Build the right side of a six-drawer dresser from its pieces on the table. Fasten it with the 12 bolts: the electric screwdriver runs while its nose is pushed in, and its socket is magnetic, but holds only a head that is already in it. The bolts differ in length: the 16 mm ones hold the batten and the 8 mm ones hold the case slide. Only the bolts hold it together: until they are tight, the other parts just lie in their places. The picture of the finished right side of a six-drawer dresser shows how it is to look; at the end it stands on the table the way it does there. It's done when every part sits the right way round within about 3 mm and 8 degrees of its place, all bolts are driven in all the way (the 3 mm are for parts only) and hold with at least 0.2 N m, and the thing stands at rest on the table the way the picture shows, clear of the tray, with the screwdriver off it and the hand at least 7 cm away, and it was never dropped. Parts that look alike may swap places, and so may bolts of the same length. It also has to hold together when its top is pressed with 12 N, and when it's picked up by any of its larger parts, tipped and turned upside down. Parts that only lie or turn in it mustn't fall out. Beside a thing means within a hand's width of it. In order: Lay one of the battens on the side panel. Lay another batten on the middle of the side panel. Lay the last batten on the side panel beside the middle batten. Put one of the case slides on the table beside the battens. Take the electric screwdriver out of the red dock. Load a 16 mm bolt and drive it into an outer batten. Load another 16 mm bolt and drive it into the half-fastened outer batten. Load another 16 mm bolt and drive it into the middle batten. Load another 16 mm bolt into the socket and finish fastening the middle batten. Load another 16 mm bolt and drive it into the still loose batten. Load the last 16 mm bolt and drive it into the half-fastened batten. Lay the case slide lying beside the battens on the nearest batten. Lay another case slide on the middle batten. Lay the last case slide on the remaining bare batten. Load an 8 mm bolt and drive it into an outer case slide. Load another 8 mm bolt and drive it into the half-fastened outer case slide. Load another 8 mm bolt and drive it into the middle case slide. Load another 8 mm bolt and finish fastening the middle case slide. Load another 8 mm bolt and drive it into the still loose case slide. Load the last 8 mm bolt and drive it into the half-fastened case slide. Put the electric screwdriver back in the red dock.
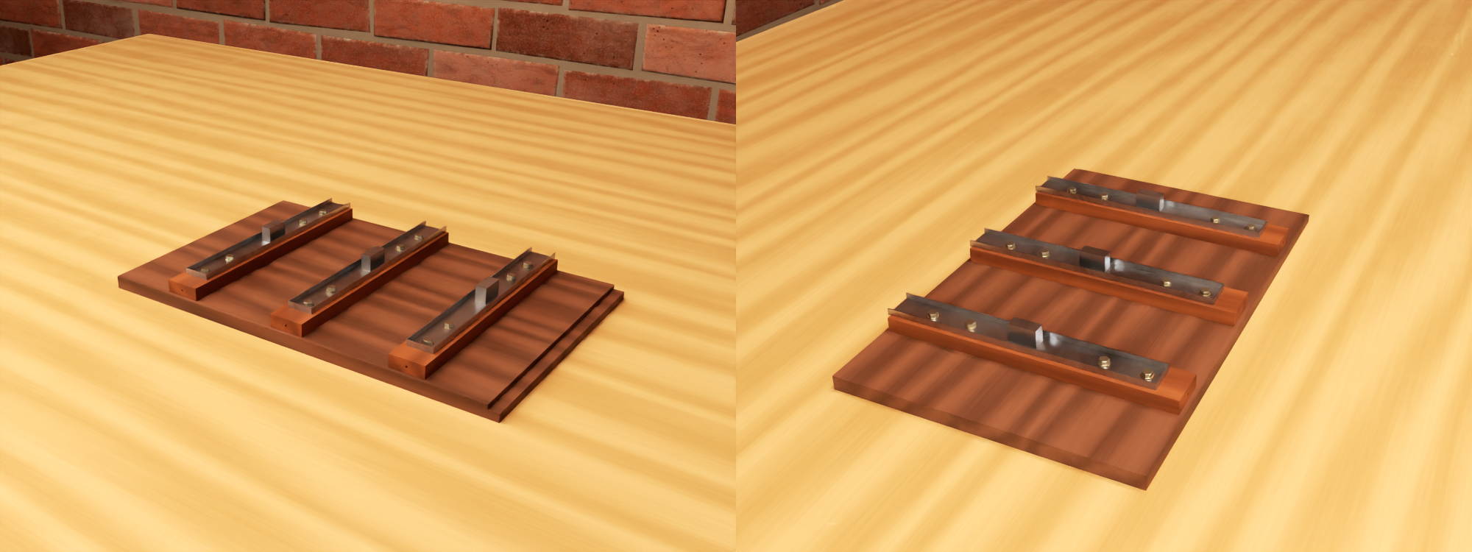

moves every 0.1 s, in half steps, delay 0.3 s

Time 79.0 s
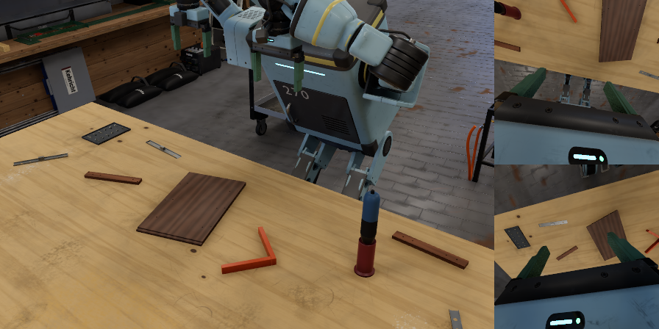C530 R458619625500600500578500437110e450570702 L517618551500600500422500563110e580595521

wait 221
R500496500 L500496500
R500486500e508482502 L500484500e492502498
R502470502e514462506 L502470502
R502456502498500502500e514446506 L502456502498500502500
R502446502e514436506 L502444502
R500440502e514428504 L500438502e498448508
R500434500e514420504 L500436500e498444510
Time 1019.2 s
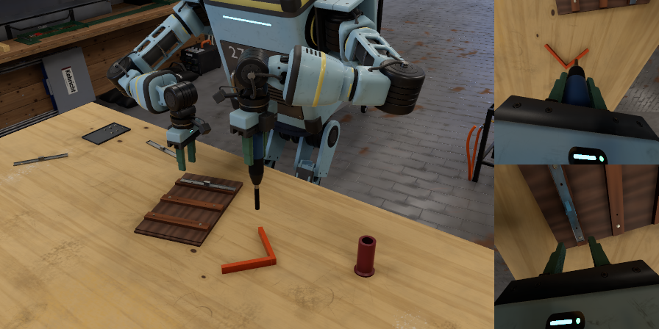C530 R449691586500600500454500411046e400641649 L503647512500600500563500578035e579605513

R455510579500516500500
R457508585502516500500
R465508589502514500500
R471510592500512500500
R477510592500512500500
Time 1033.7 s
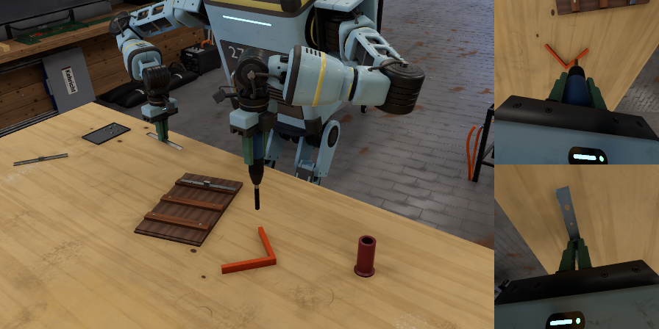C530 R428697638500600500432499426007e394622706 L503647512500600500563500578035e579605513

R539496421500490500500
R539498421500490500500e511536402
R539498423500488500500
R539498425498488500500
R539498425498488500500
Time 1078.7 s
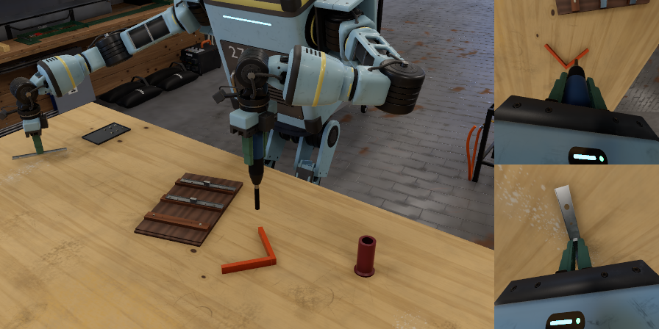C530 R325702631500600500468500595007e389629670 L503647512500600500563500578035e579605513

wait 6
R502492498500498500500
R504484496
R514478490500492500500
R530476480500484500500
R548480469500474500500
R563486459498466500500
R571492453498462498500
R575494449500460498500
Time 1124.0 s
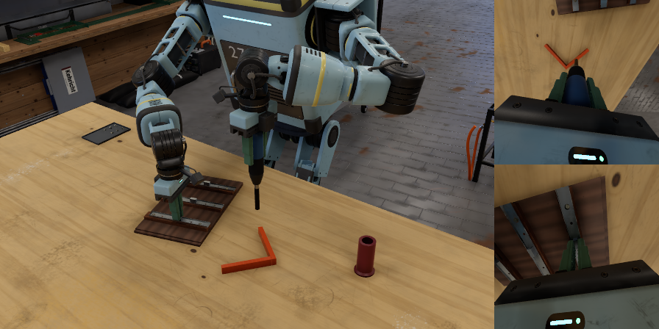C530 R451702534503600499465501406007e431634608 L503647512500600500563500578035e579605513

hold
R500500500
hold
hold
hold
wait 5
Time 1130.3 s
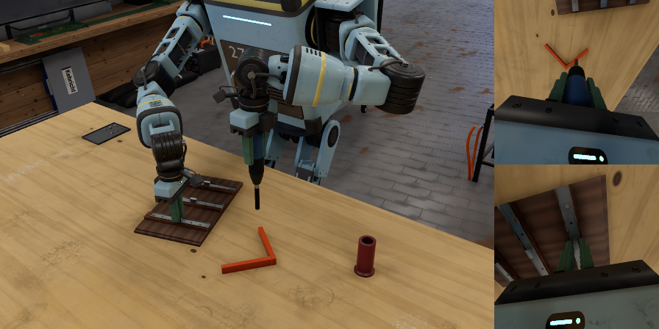C530 R451703534503600500465501406011e432634608 L503647512500600500563500578035e579605513

R502504508
R502504508
R500504504500500498500
R502504498
R502504494
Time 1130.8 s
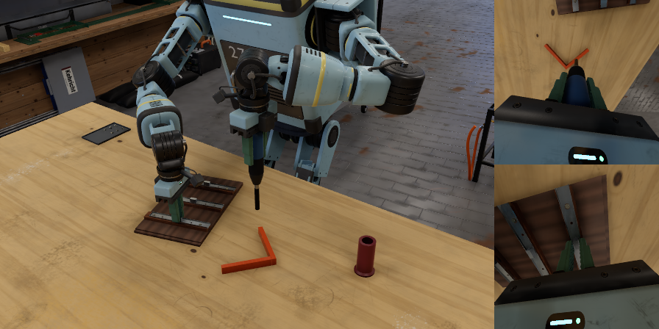C530 R451703534503600499465500406012e431635608 L503647512500600500563500578035e579605513

hold
hold
R500504500
R498504502
hold
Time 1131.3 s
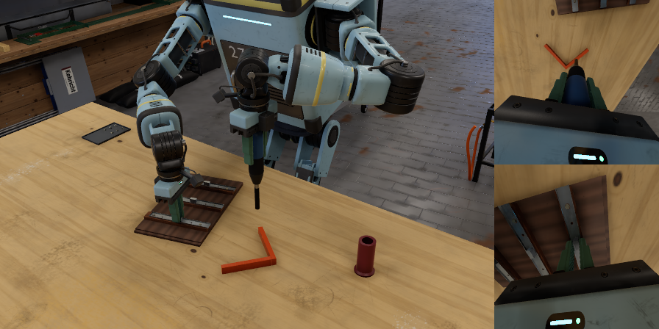C530 R451703534503600500465501406011e432635608 L503647512500600500563500578035e579605513

hold
hold
hold
hold
hold
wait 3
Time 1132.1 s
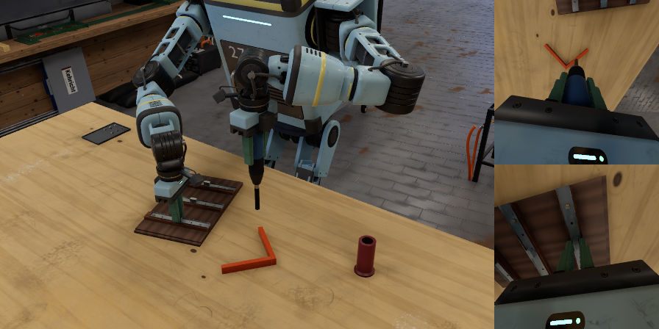C530 R451703534504600499465501406012e431635608 L503647512500600500563500578035e579605513

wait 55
R498504502500500500504
R498500502
R498492500
R500474498
R500458502
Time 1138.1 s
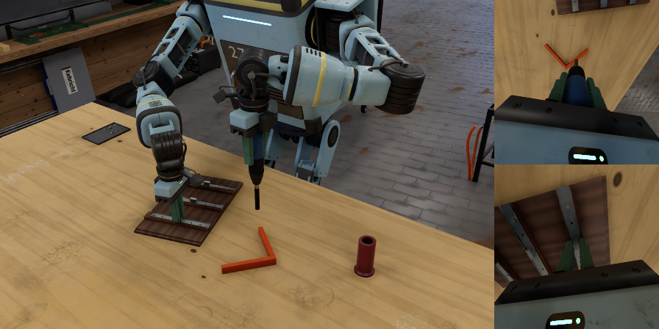C530 R451703534504600499465501406015e431635609 L503647512500600500563500578035e579605513

R496450510
R490450522500502500500
R477462540500504500500
R467480556500504500493
R461494569502504500500
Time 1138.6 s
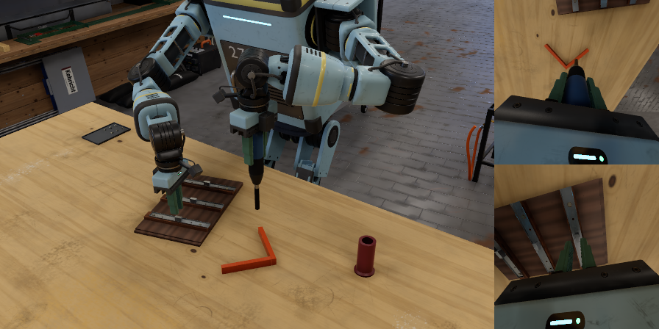C530 R450694536503600499465500406016e425632611 L503647512500600500563500578035e579605513

R459502577502506500500
R457506581502506500500
R455506581500506500500
R453508581500506500500e453514579
R453510579502506500500
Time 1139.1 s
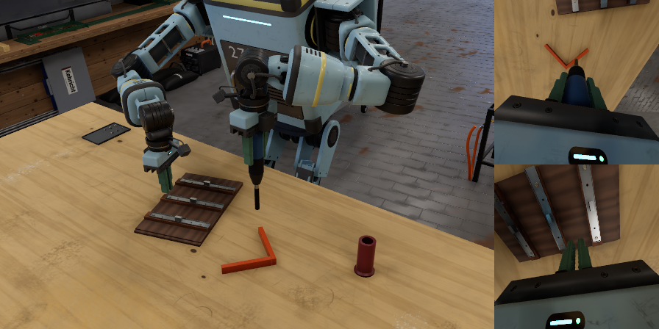C530 R442690551503600499461500408007e411634623 L503647512500600500563500578035e579605513

R451506579502506500500
R449504579
R451506581502504500500
R453506581502506500500
R455504583500506500500
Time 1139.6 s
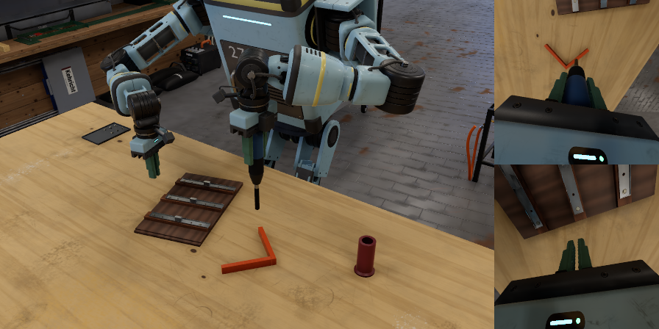C530 R428692576502600499456500410007e396635650 L503647512500600500563500578035e579605513

R455500581500506500500
R453502581502506500500
R453504581502506500500
R453506581500506500500
R453506581500506500500
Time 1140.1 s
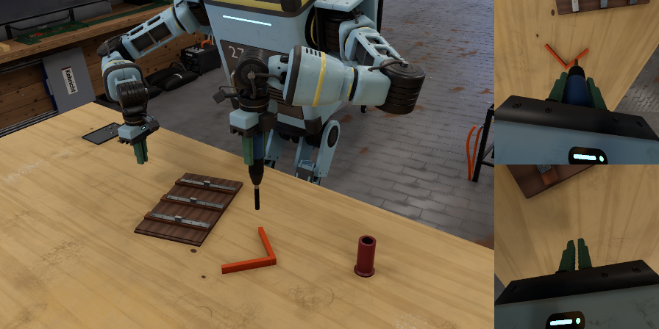C530 R416692598502600499451500413007e390631674 L503647512500600500563500578035e579605513

R455506581502506500500
R453506581502506502500
R453504581500506502500
R451504583500506500500
R451504583500504500500
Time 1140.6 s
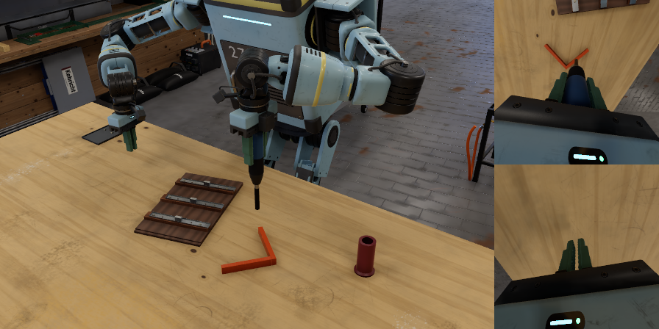C530 R403694621502600499446500416007e390621698 L503647512500600500563500578035e579605513

R453504581500504500500
R455504579500506500500
R455506579500506500500
R455508581502506500500
R455508579502506500500
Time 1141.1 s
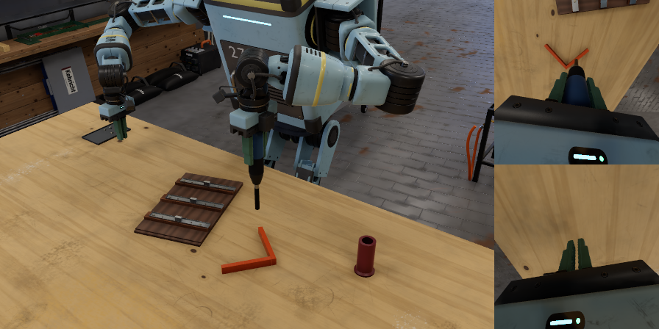C530 R391695643501600499442500418007e395607716 L503647512500600500563500578035e579605513

R455506577500506502500
R455506577500506502500
R461510569500504500500
R467516560500504500500
R477522542
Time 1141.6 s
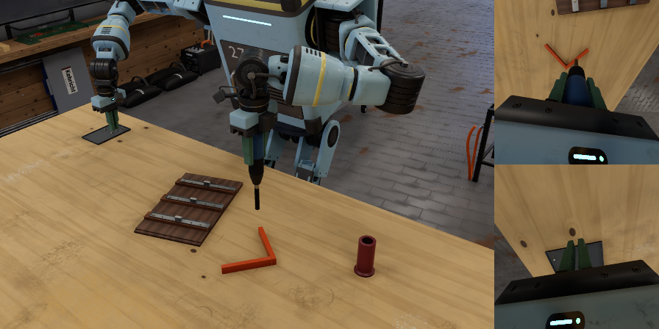C530 R380697663501600500438500421007e399598724 L503647512500600500563500578035e579605513

R486522526
R494518512
R500512504
R500506500
R500502500500502500500
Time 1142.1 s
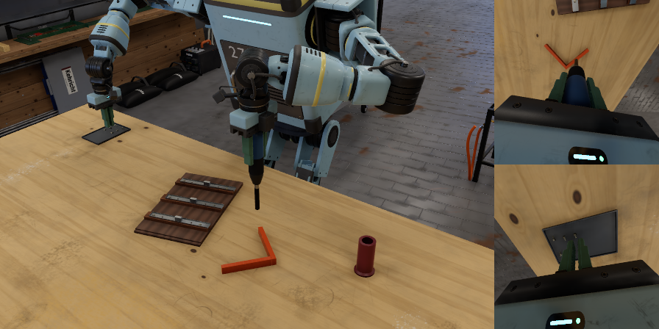C530 R372701677500600500436500423007e401594726 L503647512500600500563500578035e579605513

hold
hold
hold
hold
hold
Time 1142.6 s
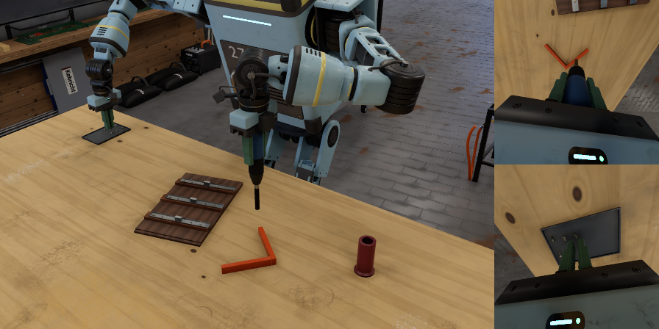C530 R372703678500600500436500424007e401595726 L503647512500600500563500578035e579605513

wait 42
R500502500500498500500
R498506500500496500500
R498508502500494500500
R500508502502494500500
R500510500
R498510500500496500500
R498510502
R500508500
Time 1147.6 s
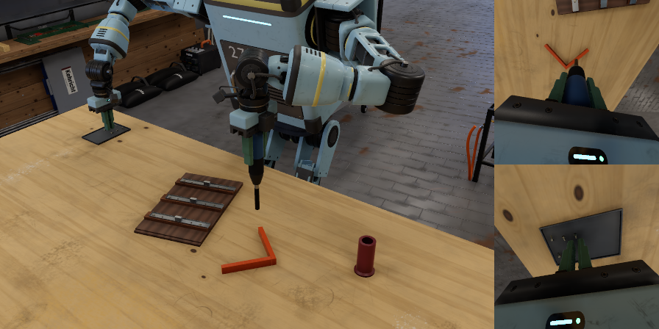C530 R372704678500600500438500421007e400596725 L503647512500600500563500578035e579605513

R500506500
R500506500
R500506500
R500504500
R500504502
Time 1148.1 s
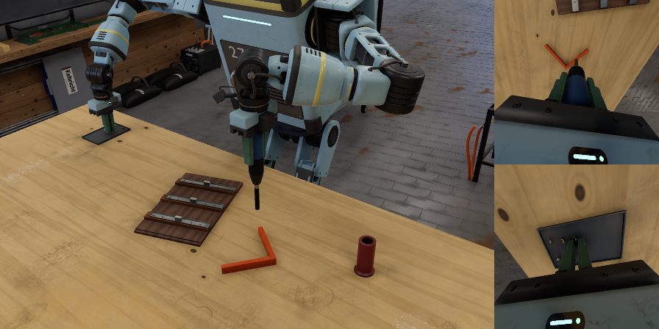C530 R372707678500600500440500420007e400598724 L503647512500600500563500578035e579605513

R500504500
R500504500
R500500500
hold
hold
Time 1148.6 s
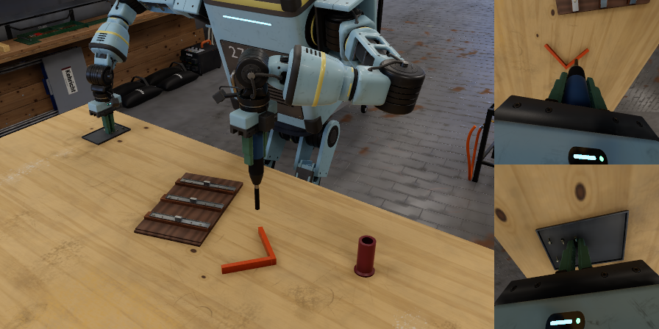C530 R372708678500600500440500420007e399598724 L503647512500600500563500578035e579605513

hold
hold
hold
R500500500500500500493
hold
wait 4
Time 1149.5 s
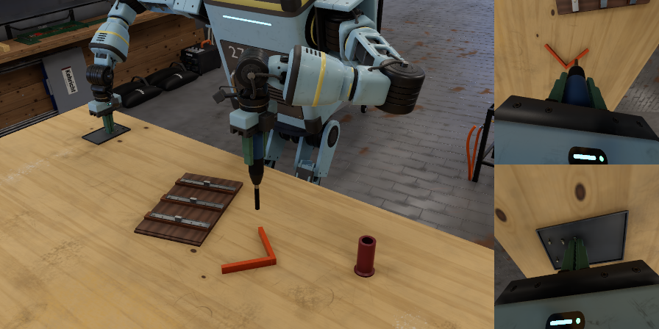C530 R372708678500600500440500420001e399598724 L503647512500600500563500578035e579605513

R500498500
R500494500
R500486500
R500478498
R500474498
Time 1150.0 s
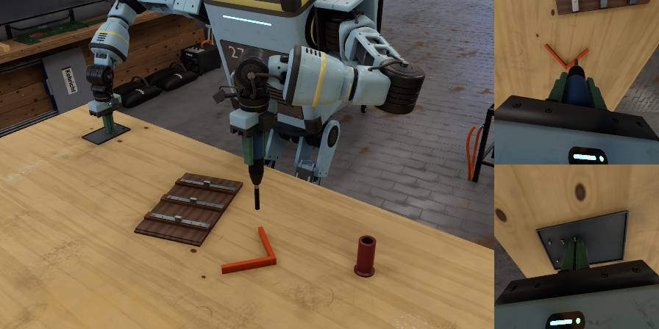C530 R372708678500600500440500420002e400598724 L503647512500600500563500578035e579605513

hold
R500496502
hold
hold
R500500500
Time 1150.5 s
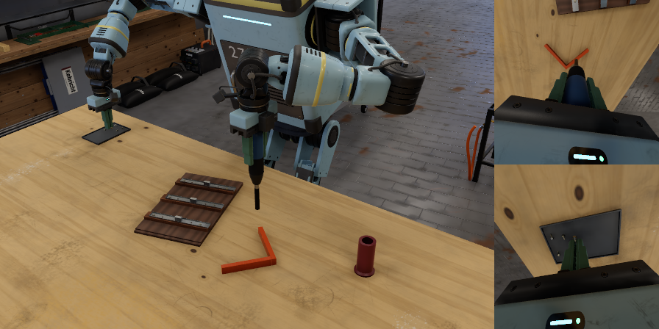C530 R372703678500600500440500420002e400595725 L503647512500600500563500578035e579605513

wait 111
R500504500
R500508500
R500510500
R498510502
R498510502
R500510502
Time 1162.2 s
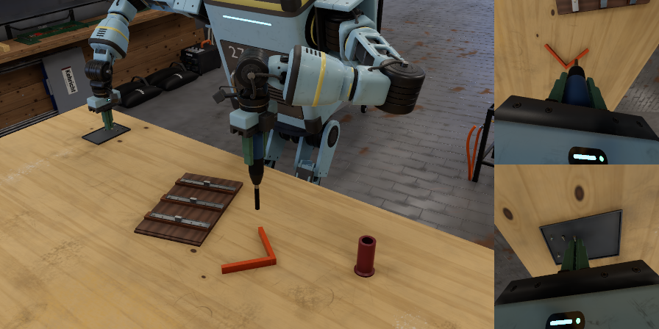C530 R372704677500600500440500420002e400596725 L503647512500600500563500578035e579605513

R500508502
R500506500
R500504500
R500504500
R500504500
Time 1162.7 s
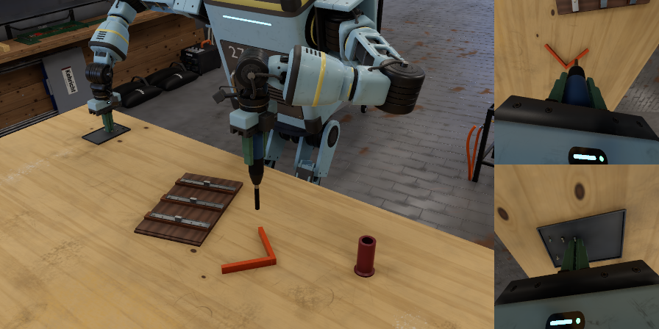C530 R371707678500600500440500420002e400597725 L503647512500600500563500578035e579605513

R502504500
R502504500
R500504500
R500504500
R500506502
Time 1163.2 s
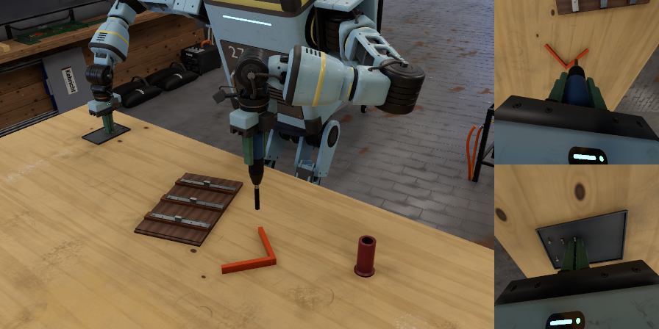C530 R372708678500600500440500420002e399598724 L503647512500600500563500578035e579605513

R500500500
hold
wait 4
R500500502500500500514
R500500502500500502507
R500498500
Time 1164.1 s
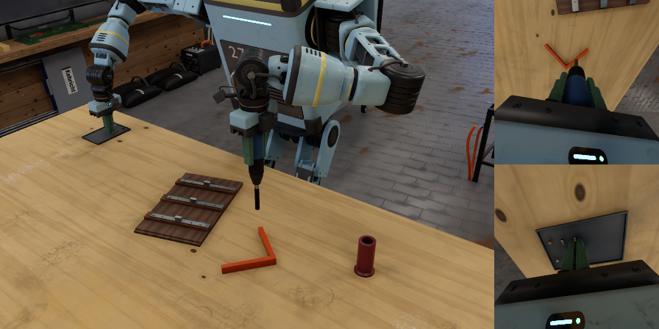C530 R372708678500600500440500420002e399598724 L503647512500600500563500578035e579605513

R502498500500500500500
hold
R502500498
R504500498
hold
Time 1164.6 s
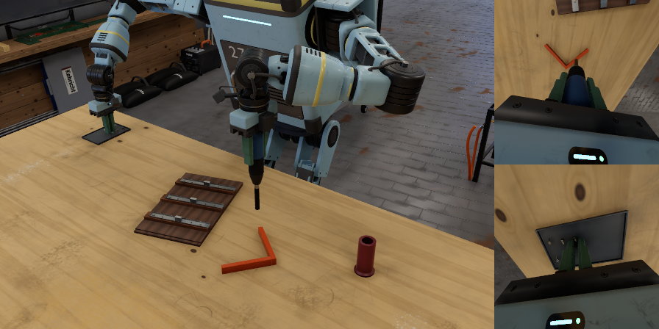C530 R372708678500600500440500420008e400598724 L503647512500600500563500578035e579605513

R500502500500500500492
hold
hold
hold
hold
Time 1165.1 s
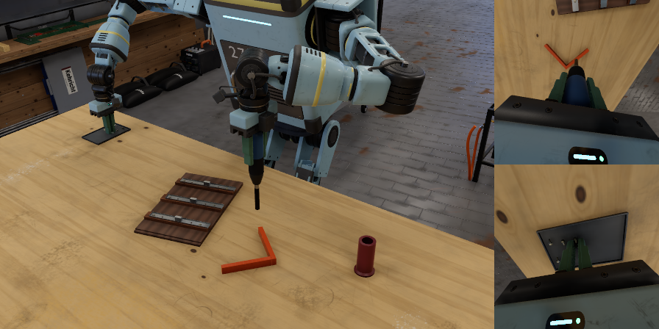C530 R372708677500600500440500420002e399598724 L503647512500600500563500578035e579605513

hold
R500498500
R500492500
R500484500
R498476500
R498478500
R500488500
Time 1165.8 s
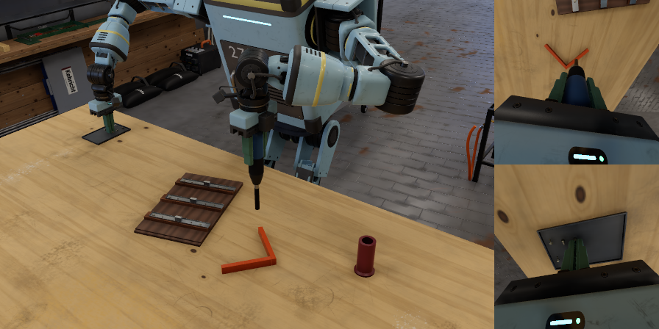C530 R372707677500600500440500420002e400597724 L503647512500600500563500578035e579605513

R500496500
hold
hold
hold
hold
hold
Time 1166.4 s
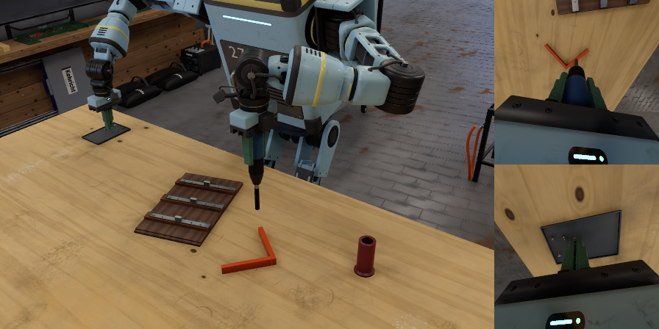C530 R372703677500600500440500420002e400595725 L503647512500600500563500578035e579605513

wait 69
R502496494500500498500 L494496506500502500500
R506490488498500496500 L486496516500506500500
R516484470496498490500 L470496528500510500500
R525482452492496484500 L457496537500514500500
R535482431490496476500 L443494551500518500500
R543484419488496472500 L435492559500520500500
R549486413486494470500 L431490563500520500500
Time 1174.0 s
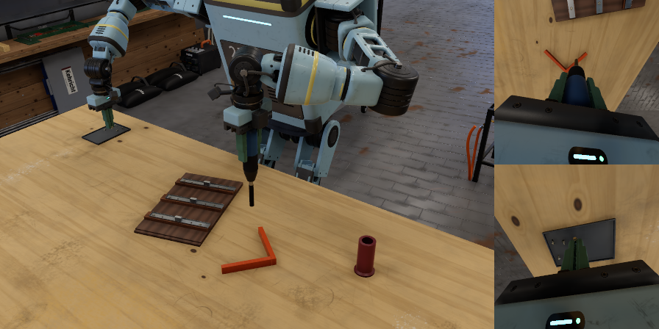C530 R375700671507600497441502419002e400596725 L497647517500600500568500573035e573606512

R551488415484494472500 L433490563500522500500
R551488413484496472500 L433490563500522500500e420492505
R551490413486496472500 L433492561500522500500e422478509
R553490413486496474500 L433492561500522502500e424470513
R557490413486496474500 L435492561500520502500
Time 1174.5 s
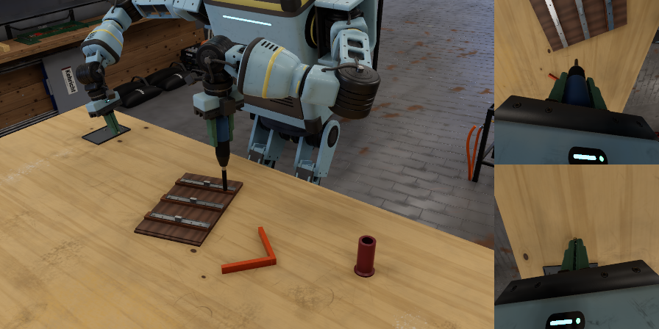C530 R388696648533593485446506416002e395606717 L479645534500600500581500558035e551606512

R559492415486496474500 L437492563500520500500
R557492413486496476500 L435490563500522500500
R559494415486496476500e493544446 L435494561500522500500e424488533
R561492417486496476500 L439498559500520500500
R563490417484498476500 L451502547500516502500
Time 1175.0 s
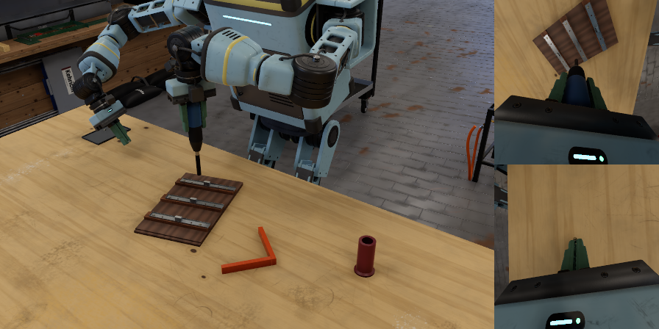C530 R403694623555580476451507413002e392620705 L461643552500600500592500540035e530601518

R561490421486498476500 L464504533500510502500
R563490421486498478500 L480506518500506500500
R563492421486498478500 L492506508
R563496421486498478500
R565496419486498480500 L500500500
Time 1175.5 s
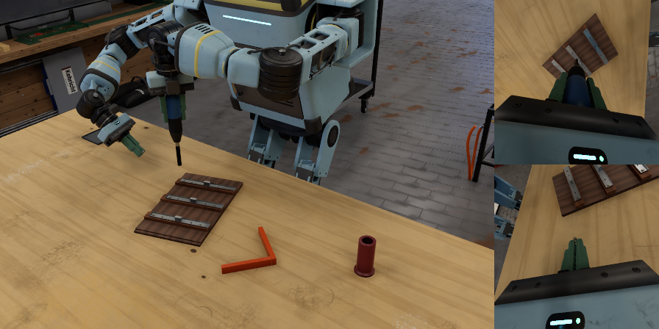C530 R419691601572562468456506411002e392632690 L450644563500600500596500528035e516601526

R563494421486498480500e521540434
R563492423486498480500
R563494425488500480500 L502498500
R565498427488500482500
R559498433488500482500
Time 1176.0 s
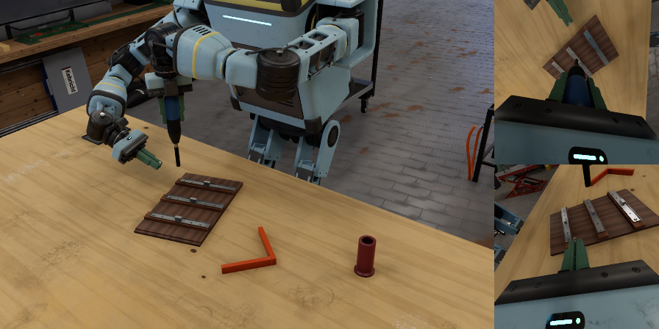C530 R434690581583543464459503409002e397643676 L450645563500600500596500528035e516601526

R551496441490500484500 L500498500
R535494457492500490500
R520494472494500494500
R508494486
hold
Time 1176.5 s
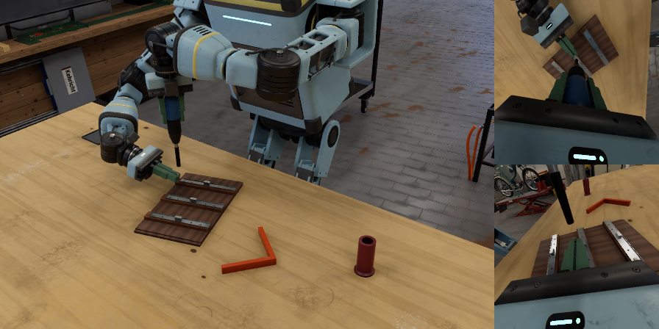C530 R450689561589524461460500408002e408653657 L450645563500600500596500528035e516601526

hold
hold
hold
hold
hold
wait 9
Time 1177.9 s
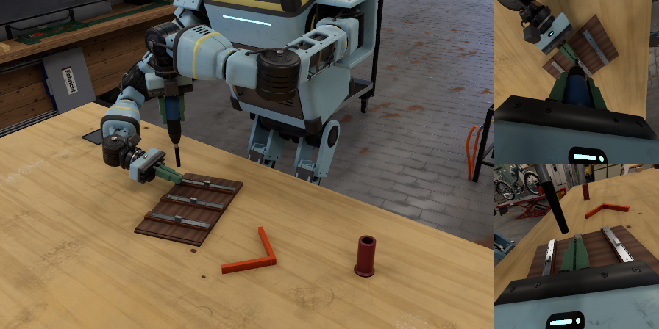C530 R451688559589523461460500409002e409654655 L450645563500600500596500528035e516601526

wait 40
R500498502
R498494506
R496488510502500500500
R496484512
R498482512
R498486510
R498488506
R500490502
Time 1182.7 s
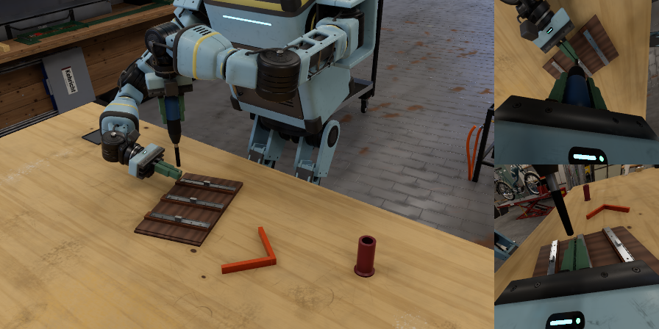C530 R450685562589523461460500409002e406653658 L450645563500600500596500528035e516601526

R500492500
R500494500
hold
R498496500
R498498498
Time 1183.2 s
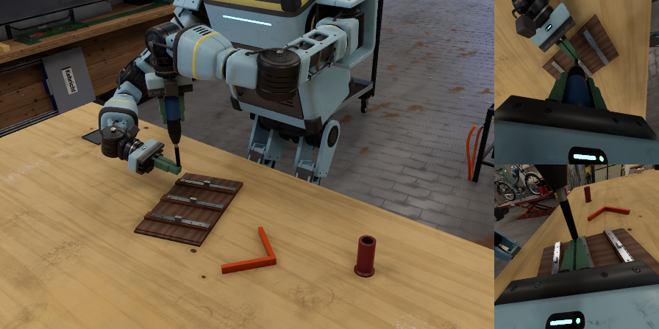C530 R450683563589523461460501409002e405652659 L450645563500600500596500528035e516601526

R500498496
R504498498
R504498502
R502498504
R500498504
